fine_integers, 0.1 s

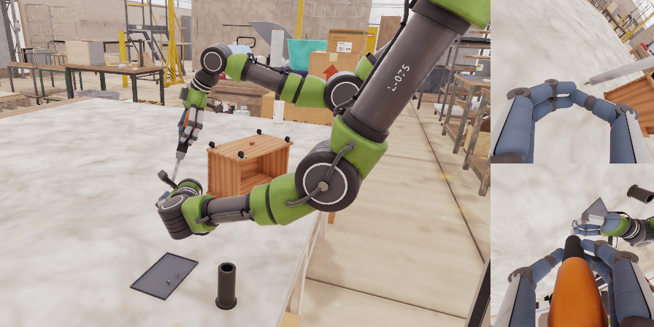R 704 59 275, -1 45 -89, -87 43 23, 19, tips 0 -18 145, 12 20 146, -12 17 147. L 698 130 127, 82 -40 -42, -16 -86 49, 0, tips 0 5 130, 12 -4 130, -12 -5 131. Base. Camera 69 776 565, 48 -80 -35, -85 -53 4
70385,5900,27533,-14429,24633,6018,1924,0,-1780,14479,1151,1981,14608,-1152,1727,14668,69795,12969,12700,22751,1371,12690,0,0,457,12978,1152,-368,13022,-1152,-458,13118,0,0,0

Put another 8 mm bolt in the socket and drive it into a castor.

70280,5211,28935,-14429,24631,6014,477,0,136,13665,1152,206,13831,-1151,78,14061,69775,12966,12709,22763,1356,12689,44,0,429,12980,1152,-374,13011,-1152,-332,13083,-11,16,5
